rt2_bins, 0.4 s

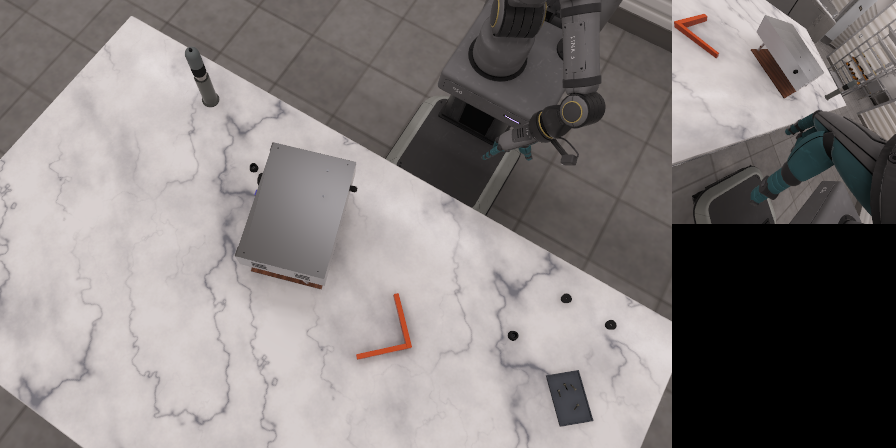R 345 144 977, -8 10 -99, 47 -88 -13, 58, tips 13 -8 104, 13 87 104, 5 37 63. Base. Camera 993 103 2072, -27 -17 -95, -54 84 0

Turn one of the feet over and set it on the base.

0 152 181 131 110 137 212 117 128 135 128 128 120 128 128 128 128 128 128 128
